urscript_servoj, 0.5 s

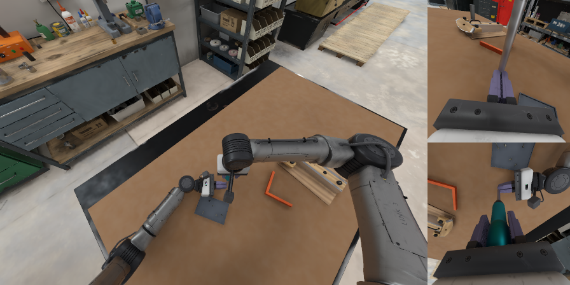R joints 78 28 -87 122 80 -94 93, 392 -59 265, 1 0 -100, 0 100 0, 34. L joints 9 14 -37 90 97 -54 95, 391 -47 73, 0 -99 -14, -100 0 0, 1. Torso joints 393. Base. Head 0 60. Camera 227 0 766, 50 0 -87, 0 -100 0
servoj([1.3665, 0.4933, -1.5103, 2.1292, 1.3890, -1.6409, 1.6283]) # right
rq_move(163) # right
servoj([0.1551, 0.2457, -0.6474, 1.5792, 1.6964, -0.9454, 1.6599]) # left
rq_move(251) # left
set_torso([0.393])
set_base([0.000, 0.000, 0.0000])
set_head([0.0013, 1.0458])

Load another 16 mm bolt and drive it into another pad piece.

servoj([1.3715, 0.4926, -1.5065, 2.1325, 1.3923, -1.6449, 1.6333]) # right
rq_move(255) # right
servoj([0.1544, 0.2449, -0.6450, 1.5816, 1.7018, -0.9466, 1.6568]) # left
rq_move(254) # left
set_base([0.000, 0.000, -0.0002])
